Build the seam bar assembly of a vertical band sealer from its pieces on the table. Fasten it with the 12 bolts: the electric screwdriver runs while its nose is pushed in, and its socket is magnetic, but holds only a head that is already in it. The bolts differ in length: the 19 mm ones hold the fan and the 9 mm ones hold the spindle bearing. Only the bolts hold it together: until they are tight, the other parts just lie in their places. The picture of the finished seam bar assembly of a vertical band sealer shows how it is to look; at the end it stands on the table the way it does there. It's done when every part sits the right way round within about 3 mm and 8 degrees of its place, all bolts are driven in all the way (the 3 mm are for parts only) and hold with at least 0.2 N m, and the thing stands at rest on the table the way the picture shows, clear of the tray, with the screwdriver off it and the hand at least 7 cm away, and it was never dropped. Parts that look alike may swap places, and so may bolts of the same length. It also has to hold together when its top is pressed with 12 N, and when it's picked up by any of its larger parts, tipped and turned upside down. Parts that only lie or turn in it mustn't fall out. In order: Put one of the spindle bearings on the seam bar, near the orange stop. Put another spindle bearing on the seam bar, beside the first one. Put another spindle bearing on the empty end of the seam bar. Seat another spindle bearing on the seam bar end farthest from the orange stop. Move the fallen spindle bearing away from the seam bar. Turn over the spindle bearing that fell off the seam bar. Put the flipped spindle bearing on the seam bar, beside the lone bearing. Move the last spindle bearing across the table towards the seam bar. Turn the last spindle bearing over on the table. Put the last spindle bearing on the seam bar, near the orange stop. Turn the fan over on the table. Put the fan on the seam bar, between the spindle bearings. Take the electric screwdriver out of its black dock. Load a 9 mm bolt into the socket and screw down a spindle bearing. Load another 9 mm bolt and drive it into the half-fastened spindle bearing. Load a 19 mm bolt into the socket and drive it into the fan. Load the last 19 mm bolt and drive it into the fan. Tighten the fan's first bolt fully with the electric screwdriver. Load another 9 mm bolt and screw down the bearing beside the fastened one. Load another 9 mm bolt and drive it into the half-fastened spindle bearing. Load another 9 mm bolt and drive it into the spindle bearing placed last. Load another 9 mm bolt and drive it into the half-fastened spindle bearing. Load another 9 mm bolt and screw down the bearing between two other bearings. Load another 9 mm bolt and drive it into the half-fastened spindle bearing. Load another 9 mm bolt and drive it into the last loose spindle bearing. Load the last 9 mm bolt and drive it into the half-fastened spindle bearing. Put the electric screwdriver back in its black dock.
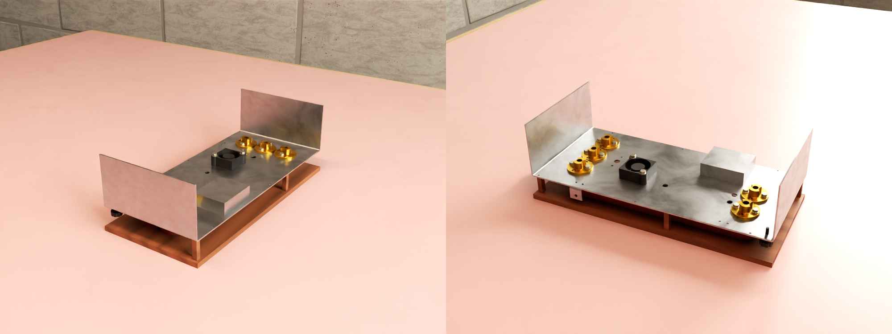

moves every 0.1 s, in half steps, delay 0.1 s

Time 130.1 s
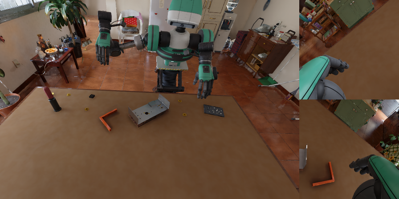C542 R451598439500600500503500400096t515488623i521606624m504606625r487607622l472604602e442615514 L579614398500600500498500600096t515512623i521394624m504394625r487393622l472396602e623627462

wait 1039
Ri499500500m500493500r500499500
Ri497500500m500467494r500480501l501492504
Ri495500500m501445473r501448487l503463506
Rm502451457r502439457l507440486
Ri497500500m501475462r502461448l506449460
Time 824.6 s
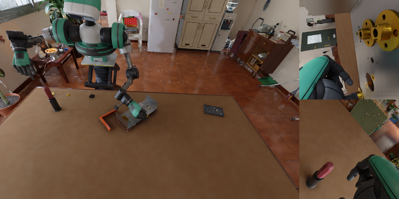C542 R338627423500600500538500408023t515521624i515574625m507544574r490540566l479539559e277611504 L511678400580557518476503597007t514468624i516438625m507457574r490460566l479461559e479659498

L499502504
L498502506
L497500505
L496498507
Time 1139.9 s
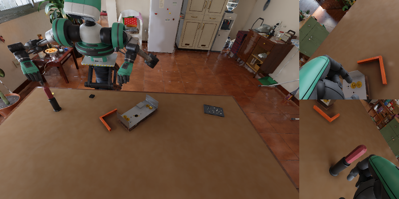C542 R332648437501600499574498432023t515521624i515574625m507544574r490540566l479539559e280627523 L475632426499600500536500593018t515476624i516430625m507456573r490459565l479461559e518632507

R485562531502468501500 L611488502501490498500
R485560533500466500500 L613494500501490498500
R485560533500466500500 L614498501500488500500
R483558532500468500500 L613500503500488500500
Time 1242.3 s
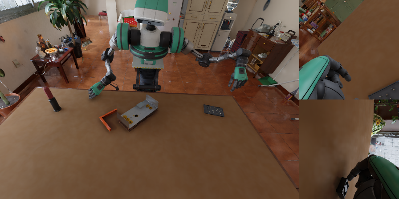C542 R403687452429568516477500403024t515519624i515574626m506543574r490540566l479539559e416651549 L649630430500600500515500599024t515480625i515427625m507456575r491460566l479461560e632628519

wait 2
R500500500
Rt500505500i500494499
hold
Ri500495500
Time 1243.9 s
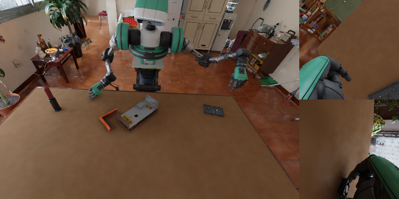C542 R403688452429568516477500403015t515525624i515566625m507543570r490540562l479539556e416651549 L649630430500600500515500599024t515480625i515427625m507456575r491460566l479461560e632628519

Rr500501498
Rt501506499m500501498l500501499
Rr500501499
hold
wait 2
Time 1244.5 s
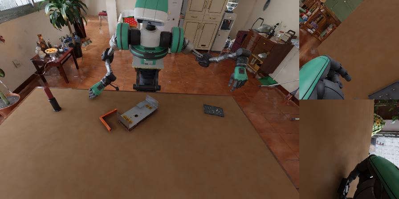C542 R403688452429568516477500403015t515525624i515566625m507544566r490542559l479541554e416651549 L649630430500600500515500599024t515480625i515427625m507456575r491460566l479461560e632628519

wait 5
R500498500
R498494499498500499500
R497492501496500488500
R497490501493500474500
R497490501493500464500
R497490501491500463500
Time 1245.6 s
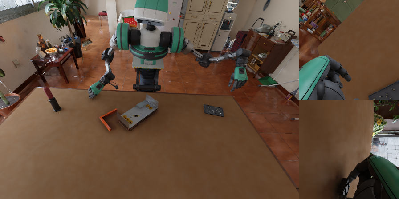C542 R403687452435574515477499403015t515525624i515566625m507544566r490542559l479541554e416650551 L649630430500600500515500599024t515480625i515427625m507456575r491460566l479461560e632628519

R496492502491500463500
R496492502489500462500
R494492501489500462500e500488522
R494492501491500463500
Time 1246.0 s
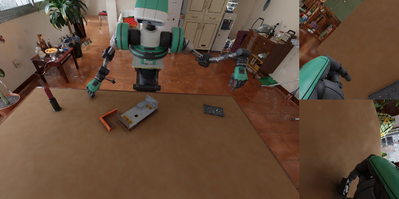C542 R403686452457590510477499403015t515525624i515566625m507544566r490542559l479541554e417648555 L649630430500600500515500599024t515480625i515427625m507456575r491460566l479461560e632628519

R493494503491500463500
R495496504491500463500
R496496502491500463500
R496496502491500463500
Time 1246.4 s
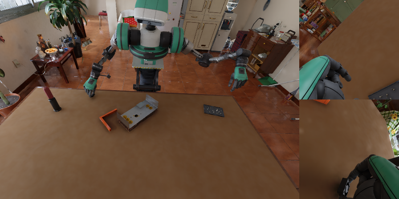C542 R403685452478598504477499403015t515525624i515566625m507544566r490542559l479541554e417646559 L649630430500600500515500599024t515480625i515427625m507456575r491460566l479461560e632628519

R494498501491500463500
R494500501491500463500
R494500501491500463500
R494500501491502463500
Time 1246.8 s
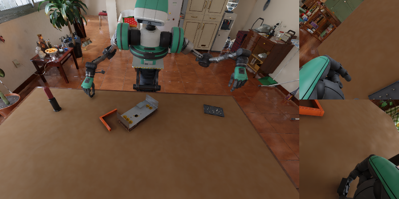C542 R403684452507600498477499403015t515525624i515566625m507544566r490542559l479541554e418646560 L649630430500600500515500599024t515480625i515427625m507456575r491460566l479461560e632628519

R494500501489502462500
R494502501489500462500
R496504502491500463500
R497504501491500463500
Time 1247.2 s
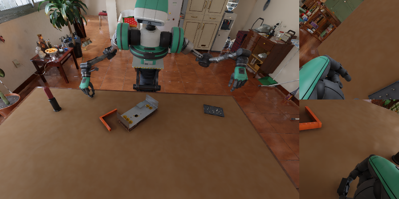C542 R404684452533594491476499403015t515525624i515566625m507544566r490542559l479541554e419647560 L649630430500600500515500599024t515480625i515427625m507456575r491460566l479461560e632628519

R497506501491500463500
R494506501491500463500
R494506501491500463500
R497506501490500465500
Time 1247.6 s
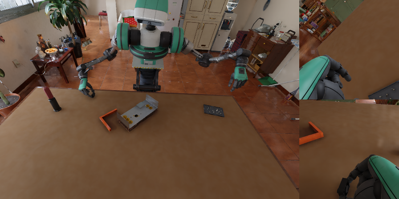C542 R404685452556582486476499403015t515525624i515566625m507544566r490542559l479541554e420649558 L649630430500600500515500599024t515480625i515427625m507456575r491460566l479461560e632628519

R494506501494500477500
R493504503
R492504502
R493504503500500500500
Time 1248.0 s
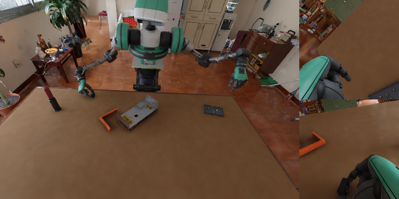C542 R403686452569571482476499403015t515525624i515566625m507544566r490542559l479541554e421651555 L649630430500600500515500599024t515480625i515427625m507456575r491460566l479461560e632628519

R492504502
R491504503
R492506502
R492506502
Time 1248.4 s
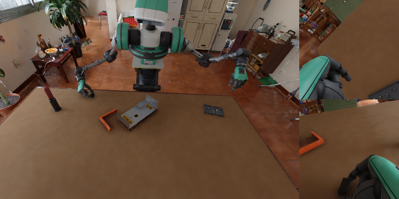C542 R402686453569570482476499403015t516525624i515566625m507544566r490542559l479541554e420651554 L649630430500600500515500599024t515480625i515427625m507456575r491460566l479461560e632628519

R492504502
R492504502t500504499i500496499
R494502501t500501500i500499500
Rt500497500i500502500
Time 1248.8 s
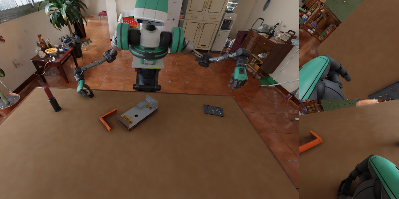C542 R400687453569570482476499403012t516528624i516564625m507544566r490542559l479541554e420651553 L649630430500600500515500599024t515480625i515427625m507456575r491460566l479461560e632628519

Rt500496500i500503500
Rt500496500i500503500
Rt500493500i500508500m500500502r500500502l500500502
Ri500508500m500499505r500499505
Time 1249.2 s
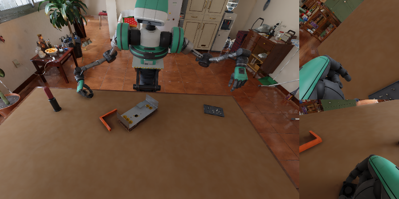C542 R400688453569570482476499403016t516525624i516566625m507544566r490542559l479541554e420651553 L649630430500600500515500599024t515480625i515427625m507456575r491460566l479461560e632628519

Rm500500506
Rm500500505r500499503l500500502
Rr500500502
R500498500501500503500r500500502l500500502
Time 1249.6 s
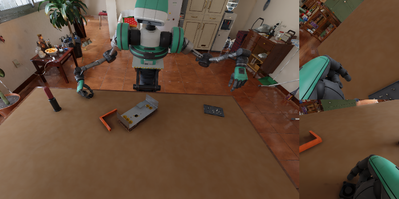C542 R400688453569570482476499403026t515519624i515575625m507544572r490541564l479541556e420651553 L649630430500600500515500599024t515480625i515427625m507456575r491460566l479461560e632628519

R501488498504500512500m500500501l500499503
R504476498507500526500
R504470498508500534500l500499501
R506472499509500537500
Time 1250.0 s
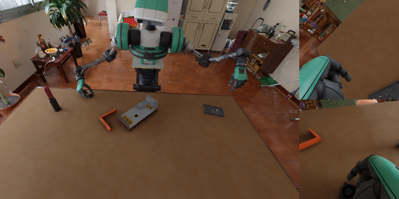C542 R400686453563576484476500403026t515519624i515575625m507544574r490541566l479540559e419650555 L649630430500600500515500599024t515480625i515427625m507456575r491460566l479461560e632628519

R504478498509500537500t500504500i500497500m500500499r500500499
R503486499510500535500t500505500i500495500m500500497r500500497l500500497
R503492499510498535500t499499500i499501500m499500500r500499500l501500500
R503496499510498535500l500500501e483478511
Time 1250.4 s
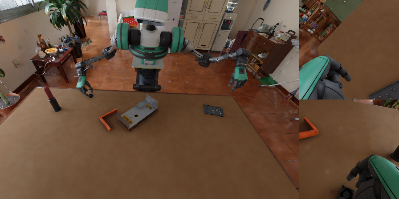C542 R399682453541591489476500403022t516522624i515572625m507544573r490541565l478539559e416646559 L649630430500600500515500599024t515480625i515427625m507456575r491460566l479461560e632628519

R503496499510498535500i500503500m500500502r500500502
R502496501510498535500
R503498499510498535500
R503498499510500535500
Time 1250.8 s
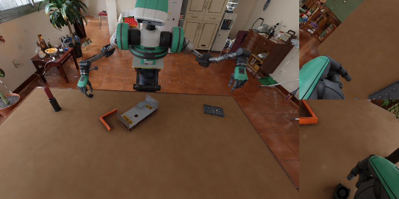C542 R399681453517598497477501403026t515519624i515575625m506544574r490540566l478539559e413642561 L649630430500600500515500599024t515480625i515427625m507456575r491460566l479461560e632627519

R503498499506500523500
R500498500503500509500
R500500500
hold
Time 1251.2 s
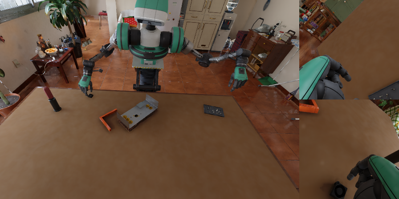C542 R399681453501600501477501403026t515519624i515575625m506544574r490540566l478539559e412641560 L649630430500600500515500599024t515480625i515427625m507456575r491460566l479461560e632627519

hold
hold
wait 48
R500504500
R500512500499502502500
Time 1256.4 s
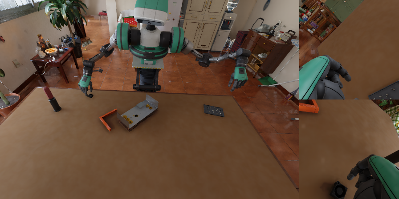C542 R399681453501600501477501403026t515519624i515575625m506544574r490540566l478539559e412641560 L649630430500600500515500599024t515480625i515427625m507456575r491460566l479461560e632627519

R501518503
R501518503498504499500
R502516501
R502512501498504499500
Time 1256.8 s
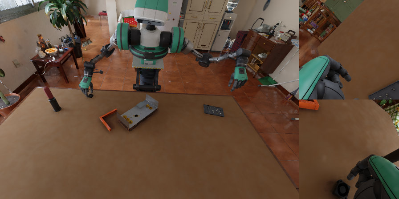C542 R399685454501600501476501403026t515519624i515575625m506544574r490540566l478539559e413642561 L649630430500600500515500599024t515480625i515427625m507456575r491460566l479461560e632627519

R502510501
R502510501
R502510501
R500508500
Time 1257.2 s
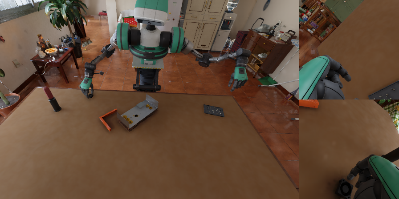C542 R399687454501600500474500403026t515519624i515575625m506544574r490540566l478539559e415643561 L649630430500600500515500599024t515480625i515427625m507456575r491460566l479461560e632627519

hold
R500504500
Rt500501500
Rt500504500i499497500
hold
Rt500504500i500496500
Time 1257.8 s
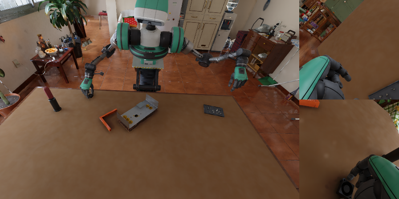C542 R399688453501600500474500403025t515519624i515574625m506544574r490540566l478539559e415643561 L649630430500600500515500599024t515480625i515427625m507456575r491460566l479461560e632627519

Rt500503500i500496500
Rt500503500i500496500
Rt500503500i500495500
Rt500503500
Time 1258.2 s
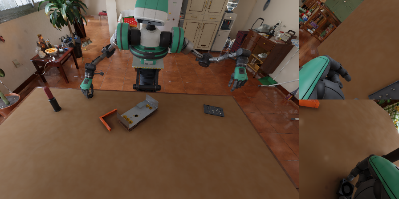C542 R399688453501600499474500403020t515524624i515573625m506544574r490540566l478539559e415643561 L649630430500600500515500599024t515480625i515427625m507456575r491460566l479461560e632627519

Rt500503500i500494500
Rt500503500
Rt500503501i501493500
Rt500503500i501492499
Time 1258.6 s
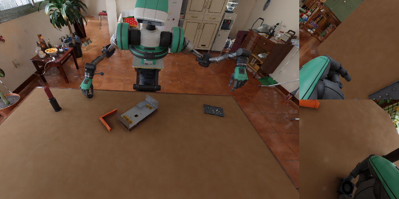C542 R399687453501600499474499403016t515527624i514571626m506544574r490540566l478539559e415643561 L649630430500600500515500599024t515480625i515427625m507456575r491460566l479461560e632627519

Rt500504500i501491499
Rt500502499i501494499
Rt500506498i501491498m500500498r500500498l501500498
Rm500500497r500500497
Rm500500497r500500497l501500497
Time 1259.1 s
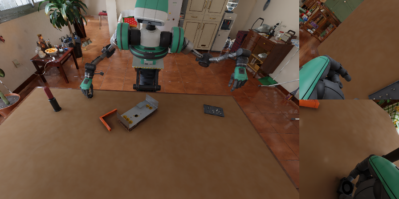C542 R399687453501600499474499403014t515528624i515569626m506544574r490540566l479539559e415643561 L649630430500600500515500599024t515480625i515427625m507456575r491460566l479461560e632627519

Rm500500497r500500497
Rt501506499m500500497r500500497l500500498
Rm500500497l500500498
Rm500500497r500501498l500501498
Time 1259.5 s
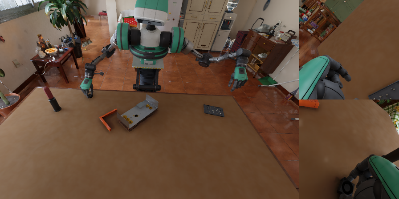C542 R399687453501600499474499403013t515528624i515569626m507544569r490540561l479539555e415643561 L649630430500600500515500599024t515480625i515427625m507456575r491460566l479461560e632627519

hold
hold
Rt500506499r499501499
hold
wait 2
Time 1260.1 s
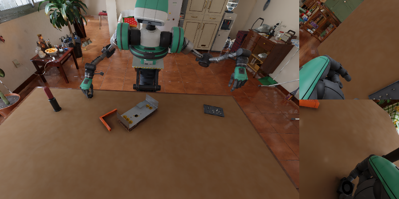C542 R399687453501600499474499403013t515529624i515569626m507544566r490541559l479540554e415643561 L649630430500600500515500599024t515480625i515427625m507456575r491460566l479461560e632627519

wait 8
R499502502
R501496503
R508480498500498500500
R518462491500494500500
R544460477500484500500
R571470461500476500500i501493499
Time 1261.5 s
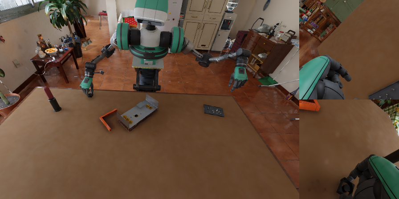C542 R401684453501600499476500403013t515528625i515569626m507544566r490541559l479540554e414643561 L649630430500600500515500599024t515480625i515427625m507456575r491460566l479461560e632627519

R591478453500470500500
R598478450500470500500
R598478447500470500500
R597480444500470500500
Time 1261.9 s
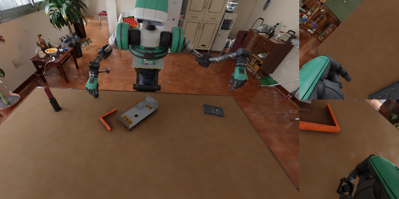C542 R415679446501600500492500400013t515528625i515569626m507544566r490541559l479540554e408643552 L649630430500600500515500599024t515480625i515427625m507456575r491460566l479461560e632627519

R594482445501468498500
R593482447501468498500
R595484448498468499500
R598484447498468499500
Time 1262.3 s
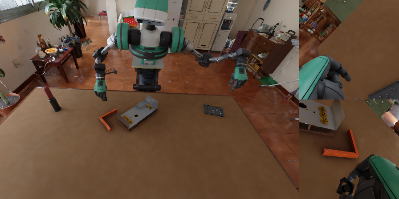C542 R437675434500600501516501401013t515528625i515569626m507544566r490541559l479540554e402643535 L649630430500600500515500599024t515480625i515427625m507456575r491460566l479461560e632627519

R599488445498468499500
R598492447499470497500
R598496447499470497500
R596498449499468497500
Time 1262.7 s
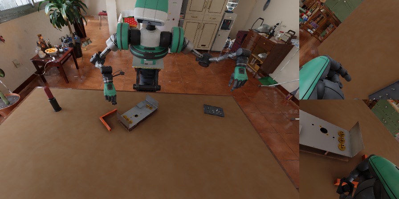C542 R456673423500600501537501407013t515528625i515569626m507544566r490541559l479540554e404645515 L649630430500600500515500599024t515480625i515427625m507456575r491460566l479461560e632627519

R596498449498468499500
R598498450498468499500
R599498448498468499500
R598498450499470497500
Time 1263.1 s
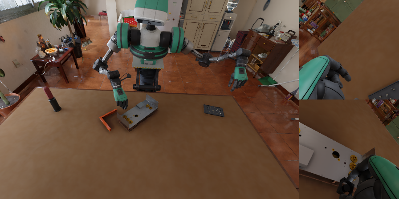C542 R473673414499600501554501416013t515528625i515569626m507544566r490541559l479540554e415649498 L649630430500600500515500599024t515480625i515427625m507456575r491460566l479461560e632627519

R589502456499472497500
R576508462498476499500
R548516474498486499500
R522522488
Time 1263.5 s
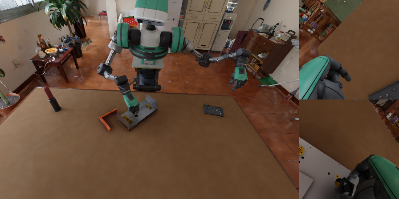C542 R493673404499600501571501430013t515528625i515569626m507544566r490541559l479540554e427648484 L649630430500600500515500599024t515480625i515427625m507456575r491460566l479461560e632627519

R506520499
R501514503
R501506503498500499500
R500504500
